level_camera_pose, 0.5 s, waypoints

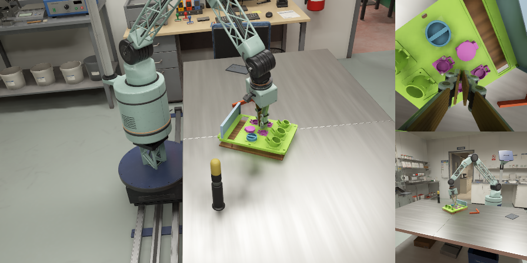R 216 881 1302, 8 97 25, -39 -20 90, 6. Base. Camera 1708, -5 57 82, 100 9 0
R554720575508597525461480590006 B500500500

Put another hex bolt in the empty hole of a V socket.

R554720575508597524461480590021
